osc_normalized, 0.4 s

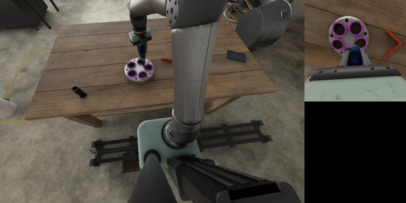R 534 134 177, 1 0 -100, 34 -94 0, 33. Base. Camera -9 142 631, 40 -5 -91, -13 -99 0

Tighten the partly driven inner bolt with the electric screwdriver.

[0.004, 0.003, -0.023, -0.005, 0.005, 0.001, 0.58, 0.000, 0.000, 0.000]
